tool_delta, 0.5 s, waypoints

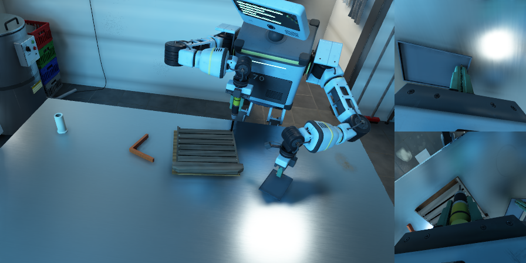R 235 749 1131, 0 100 0, 93 0 -36, 32. L 432 922 885, 0 100 0, 59 0 81, 2. Base. Camera 937, 5 63 78, 100 -7 0

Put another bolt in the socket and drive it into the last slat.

R495502503500500500482 L500500501500500500502 B500500500
